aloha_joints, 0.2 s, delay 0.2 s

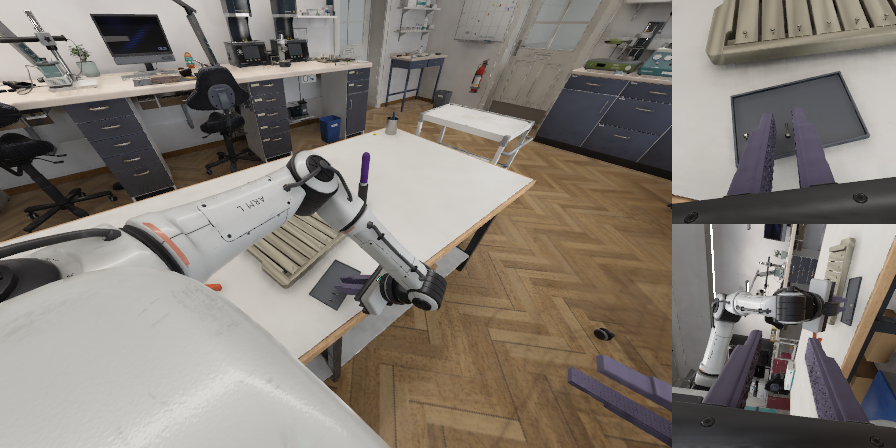R joints 53 65 -80 84 -5 71 -26, 433 -177 980, 0 100 0, 1 0 -100, 46. L joints 83 11 -126 84 76 -101 -10, 425 258 799, -1 77 -64, 100 2 0, 18. Torso joints 373. Base. Head 38 42. Camera 135 52 1348, 58 46 -67, 62 -78 0
[1.456, 0.198, -2.201, 1.473, 1.334, -1.770, -0.173, 0.14, 0.930, 1.126, -1.394, 1.462, -0.081, 1.244, -0.460, 0.36, 0.373, 0.000, 0.000, 0.000, 0.670, 0.736]

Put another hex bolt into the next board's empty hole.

[1.434, 0.191, -2.198, 1.429, 1.337, -1.764, -0.176, 0.11, 0.930, 1.126, -1.394, 1.462, -0.081, 1.244, -0.460, 0.36, 0.373, 0.000, 0.000, 0.000, 0.673, 0.736]
